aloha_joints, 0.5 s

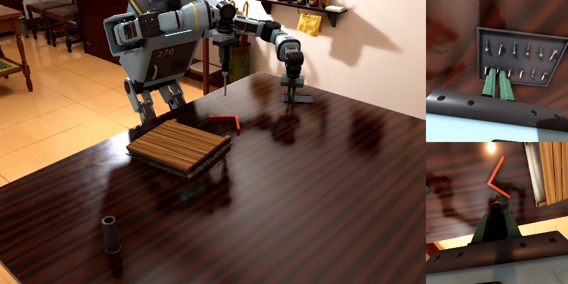R joints 140 9 -91 78 -71 96 59, 520 -2 287, 1 0 -100, 17 -99 1, 30. L joints 103 51 -83 78 -99 81 154, 576 381 15, 0 0 -100, 80 60 0, 8. Torso joints 367. Base. Camera 1921 -1149 920, -69 53 -50, 61 79 0
[1.796, 0.896, -1.455, 1.369, -1.727, 1.417, 2.691, 0.07, 2.445, 0.162, -1.593, 1.358, -1.242, 1.677, 1.036, 0.27, 0.367, 0.000, 0.000, 0.000]

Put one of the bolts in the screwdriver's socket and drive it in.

[1.788, 0.894, -1.448, 1.366, -1.732, 1.416, 2.689, 0.03, 2.445, 0.160, -1.593, 1.355, -1.241, 1.678, 1.035, 0.00, 0.368, 0.000, 0.000, 0.000]
